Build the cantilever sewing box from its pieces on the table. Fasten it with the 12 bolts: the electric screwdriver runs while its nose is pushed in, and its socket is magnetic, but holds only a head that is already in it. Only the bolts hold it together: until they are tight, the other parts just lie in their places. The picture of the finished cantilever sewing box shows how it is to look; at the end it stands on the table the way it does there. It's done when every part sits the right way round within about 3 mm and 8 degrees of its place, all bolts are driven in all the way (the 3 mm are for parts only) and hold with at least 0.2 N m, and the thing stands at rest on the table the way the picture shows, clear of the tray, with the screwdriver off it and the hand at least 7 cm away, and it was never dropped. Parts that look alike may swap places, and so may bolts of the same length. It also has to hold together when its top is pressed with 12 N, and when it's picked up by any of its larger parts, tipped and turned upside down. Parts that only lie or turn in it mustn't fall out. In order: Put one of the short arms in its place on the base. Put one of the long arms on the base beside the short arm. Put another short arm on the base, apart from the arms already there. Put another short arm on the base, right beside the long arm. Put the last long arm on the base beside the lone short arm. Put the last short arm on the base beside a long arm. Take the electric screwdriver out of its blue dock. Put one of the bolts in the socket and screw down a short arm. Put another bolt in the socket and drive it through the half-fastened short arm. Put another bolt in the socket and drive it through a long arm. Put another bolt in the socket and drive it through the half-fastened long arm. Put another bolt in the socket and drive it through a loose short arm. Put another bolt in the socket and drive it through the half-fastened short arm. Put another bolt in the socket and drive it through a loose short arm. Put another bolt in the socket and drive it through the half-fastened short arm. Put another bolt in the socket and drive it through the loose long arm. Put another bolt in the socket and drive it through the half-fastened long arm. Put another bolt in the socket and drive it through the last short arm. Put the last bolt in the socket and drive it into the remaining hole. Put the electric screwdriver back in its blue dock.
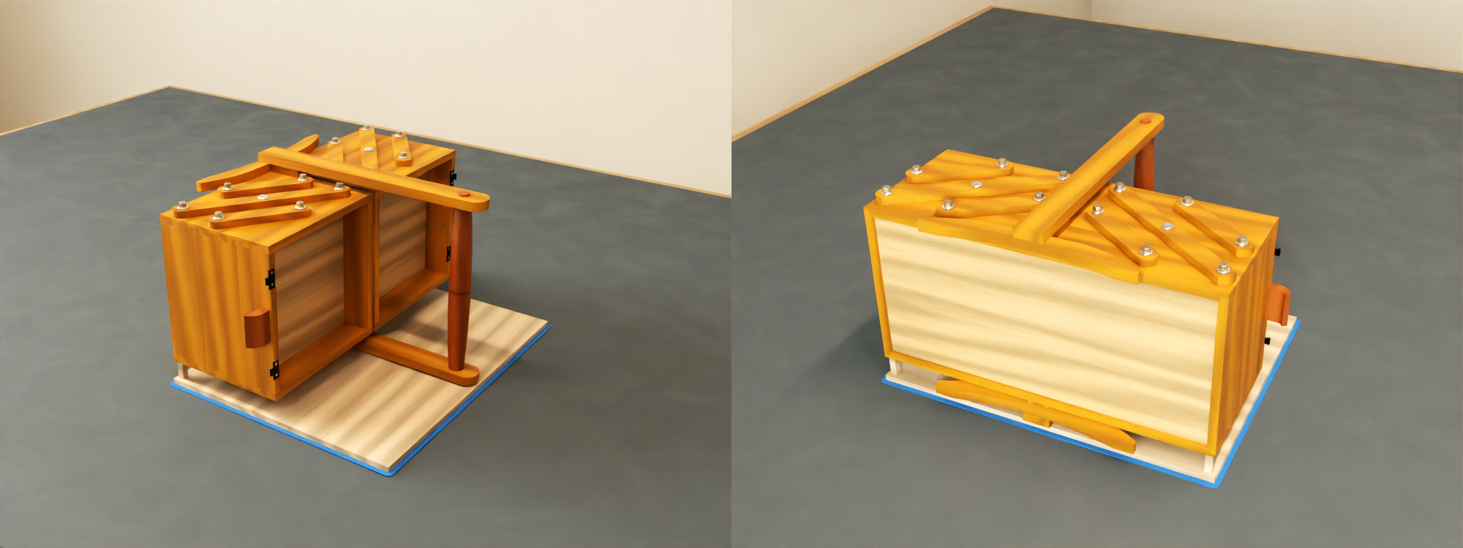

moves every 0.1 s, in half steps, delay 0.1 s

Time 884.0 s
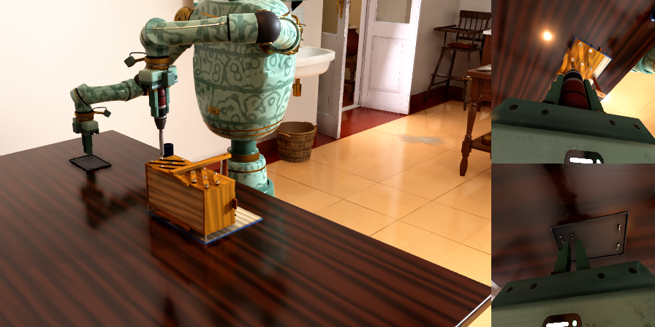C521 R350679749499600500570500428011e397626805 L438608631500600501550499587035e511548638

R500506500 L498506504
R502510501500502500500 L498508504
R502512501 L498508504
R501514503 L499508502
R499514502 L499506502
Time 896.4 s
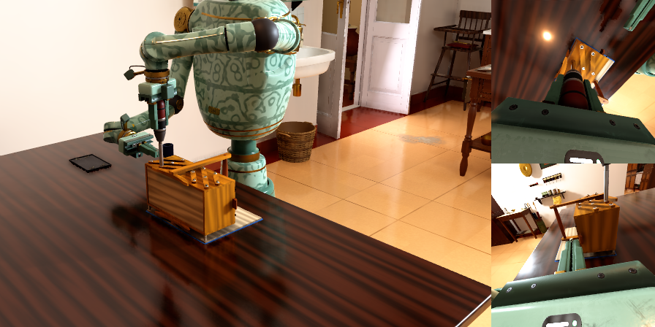C521 R428654677576513436435499424002e428636769 L437617632500600500550500587035e509553637

hold
hold
hold
hold
hold
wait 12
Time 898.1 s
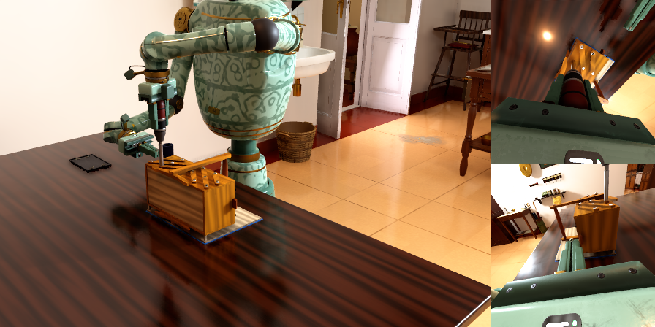C521 R428654677576513436435499424002e428636769 L437617632500600500550500587035e509553637

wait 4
L500504500
L500500500
L500492500
L500484500
L498478508
R502498501 L496468518
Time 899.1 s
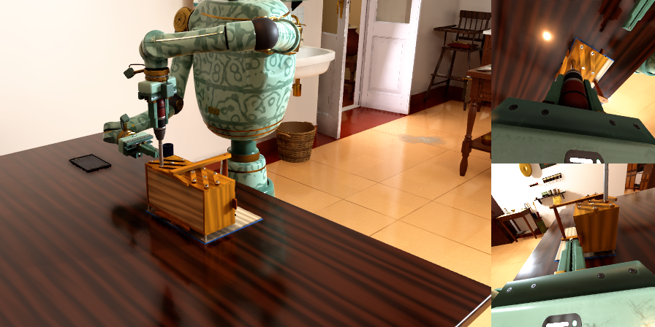C521 R428654677576513436435499424002e428636769 L437615631500600501550499587035e510552637

L493474541
L489482559
L484492582
L482496600
L481498611
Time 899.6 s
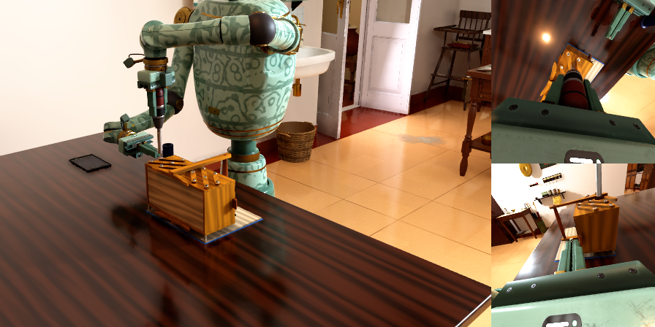C521 R428654677576513436435499424002e428636769 L434611646500600500550500587035e508549638

L481500611
L483500599
L483500585
L486498564
L490498544
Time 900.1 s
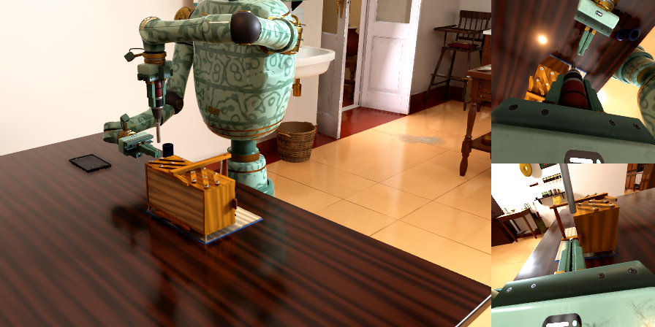C521 R428654677576513436435499424002e428636769 L430611671500600500550500587035e497549642

L496498522
hold
hold
hold
hold
hold
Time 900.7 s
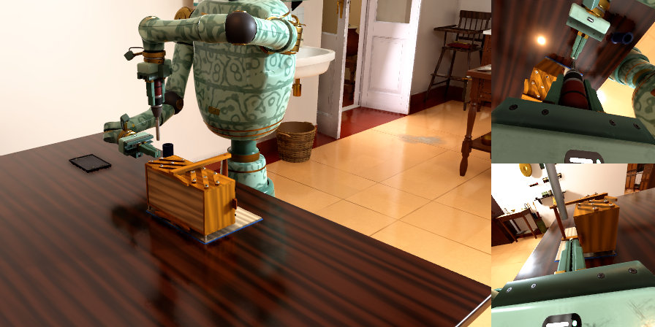C521 R428654677576513436435499424002e428636769 L429611675500600500550500587035e494549644

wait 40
R502496501
R502494501
R503488499
R504484497
R505480498
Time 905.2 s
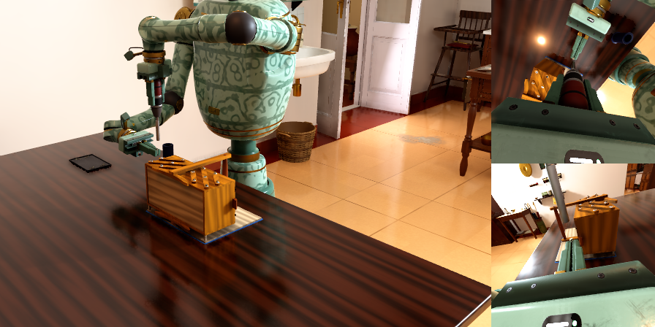C521 R428653676576513436435499424002e428636770 L429611675500600500550500587035e494549644

R505480498
R505480498 L501496503
R503482499
R502486501
R502490501
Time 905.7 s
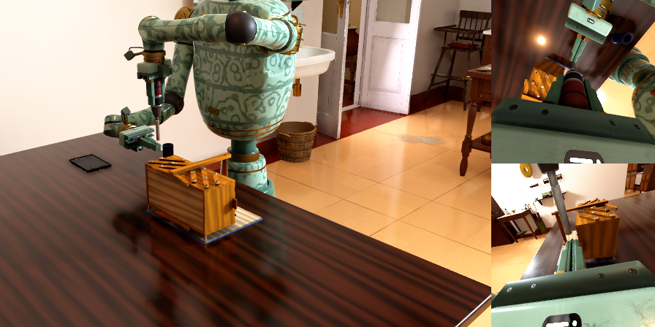C521 R429648676576513436435499424002e428636770 L429611675500600500550500587035e494549644

R502492501
R500492500
R500492500
R502492501
R502492501
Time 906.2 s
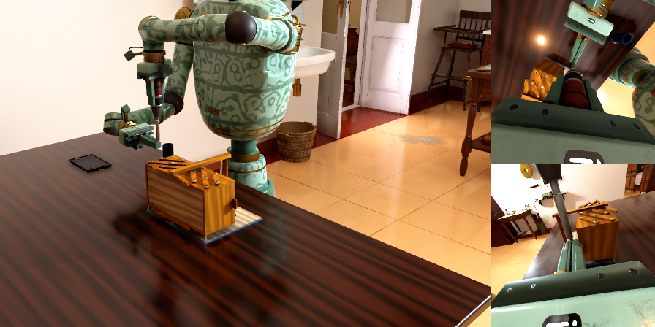C521 R429646676576513436435499424002e428636770 L429611675500600500550500587035e494549644

R502492501
R500492500
R500490500498500499500
R502488501
R502488501
